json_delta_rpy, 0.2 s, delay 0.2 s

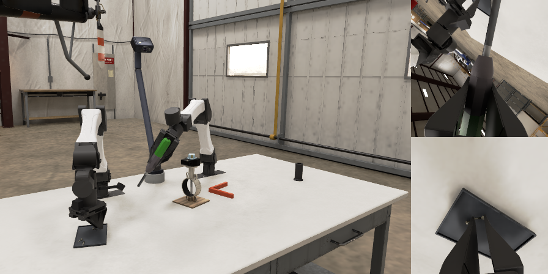R 389 -432 22, 0 0 -100, 92 39 0, 15. L 382 -222 207, 54 -77 -35, 56 64 -53, 30. Camera 1438 -815 511, -77 61 -17, 62 79 2

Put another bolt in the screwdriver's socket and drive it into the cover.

{"right": {"position": {"x": 0.2, "y": -0.6, "z": 0.8}, "rotation": {"roll": -0.1, "pitch": -0.1, "yaw": 7.6}, "grip": 0.07}, "left": {"grip": 0.27}}
